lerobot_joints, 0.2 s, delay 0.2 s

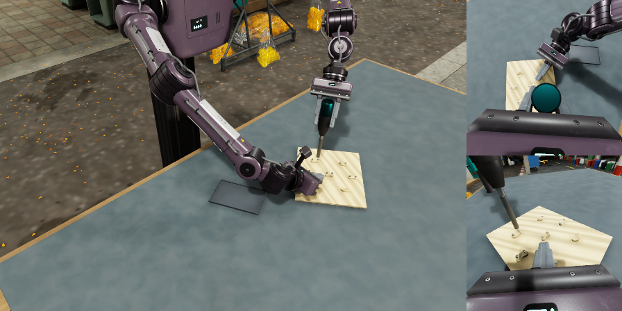R joints 71 16 -122 38 13 51 -102, 650 -12 22, 10 88 -47, 99 -11 1, 0. L joints 101 36 -112 90 -40 12 -92, 599 45 168, 26 -51 -82, -89 -45 0, 35. Torso joints 689. Base. Camera 1070 -746 772, -57 52 -64, 68 73 -1
{"right_j1.pos": 70.7, "right_j2.pos": 15.8, "right_j3.pos": -122.1, "right_j4.pos": 38.2, "right_j5.pos": 12.6, "right_j6.pos": 51.0, "right_j7.pos": -101.9, "right_grip.pos": 0, "left_j1.pos": 101.2, "left_j2.pos": 35.8, "left_j3.pos": -111.5, "left_j4.pos": 90.4, "left_j5.pos": -39.6, "left_j6.pos": 12.3, "left_j7.pos": -92.3, "left_grip.pos": 32, "t1.pos": 688.7, "forward.pos": 0.0, "left.pos": 0.0, "turn_left.pos": 0.0}

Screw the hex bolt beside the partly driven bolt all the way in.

{"right_j1.pos": 70.4, "right_j2.pos": 15.4, "right_j3.pos": -122.5, "right_j4.pos": 37.6, "right_j5.pos": 12.1, "right_j6.pos": 50.9, "right_j7.pos": -101.9, "right_grip.pos": 0, "left_j1.pos": 100.9, "left_j2.pos": 36.2, "left_j3.pos": -111.7, "left_j4.pos": 90.5, "left_j5.pos": -39.3, "left_j6.pos": 12.2, "left_j7.pos": -92.7, "left_grip.pos": 0, "t1.pos": 688.3, "forward.pos": 0.0, "left.pos": 0.0, "turn_left.pos": 0.0}
